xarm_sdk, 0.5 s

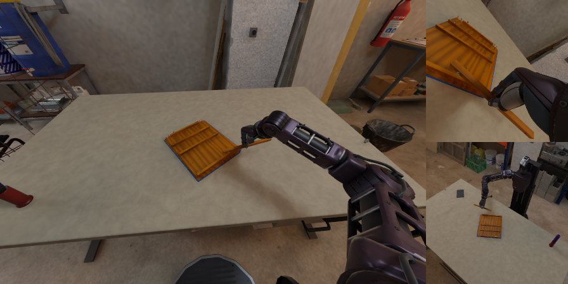R 547 -184 96, 1 1 -100, 95 32 1, 4, tips 12 28 105, 18 44 106, 3 45 105, -11 44 102, -24 41 92. Base. Head -5 45. Camera 132 -10 545, 70 -6 -71, -9 -100 0
arm.set_servo_cartesian([547.2, -184.4, 95.5, 179.4, -0.3, 108.7])
arm.set_gripper_position(40)
arm.move_thumb(12.1, 28.2, 105.2)
arm.move_index(17.7, 43.8, 105.9)
arm.move_middle(3.1, 45.3, 105.0)
arm.move_ring(-11.0, 43.6, 102.3)
arm.move_little(-23.5, 40.6, 91.9)
base.move(0.0, 0.0, 0.0)
head.move(-5.2, 45.5)

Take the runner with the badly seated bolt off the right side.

arm.set_servo_cartesian([528.1, -290.4, 96.7, 180.0, 0.0, 98.1])
arm.set_gripper_position(0)
arm.move_thumb(11.2, 38.9, 102.2)
arm.move_index(18.0, 42.0, 104.9)
arm.move_middle(3.2, 43.4, 104.1)
arm.move_ring(-10.4, 41.6, 102.0)
arm.move_little(-23.4, 40.6, 91.9)
